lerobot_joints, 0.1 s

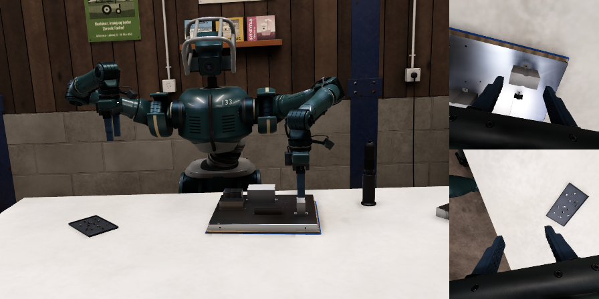R joints 134 61 -109 106 -64 104 -45, 390 -298 1017, 0 0 -100, 100 0 0, 66. L joints 114 42 -122 77 -69 80 -65, 545 301 862, -1 0 -100, 100 -5 -1, 66. Torso joints 256. Base. Camera 1863 202 1279, -97 -9 -21, -8 100 -5
{"right_j1.pos": 134.4, "right_j2.pos": 61.0, "right_j3.pos": -108.5, "right_j4.pos": 106.5, "right_j5.pos": -64.0, "right_j6.pos": 104.0, "right_j7.pos": -44.6, "right_grip.pos": 60, "left_j1.pos": 113.7, "left_j2.pos": 41.8, "left_j3.pos": -122.3, "left_j4.pos": 76.6, "left_j5.pos": -68.7, "left_j6.pos": 79.6, "left_j7.pos": -65.2, "left_grip.pos": 60, "t1.pos": 256.2, "forward.pos": 0.0, "left.pos": 0.0, "turn_left.pos": 0.0}

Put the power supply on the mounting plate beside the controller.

{"right_j1.pos": 134.4, "right_j2.pos": 60.9, "right_j3.pos": -108.5, "right_j4.pos": 106.5, "right_j5.pos": -64.0, "right_j6.pos": 104.0, "right_j7.pos": -44.6, "right_grip.pos": 60, "left_j1.pos": 113.6, "left_j2.pos": 41.9, "left_j3.pos": -122.3, "left_j4.pos": 76.6, "left_j5.pos": -68.7, "left_j6.pos": 79.6, "left_j7.pos": -65.3, "left_grip.pos": 60, "t1.pos": 256.2, "forward.pos": 0.1, "left.pos": 1.1, "turn_left.pos": 0.0}
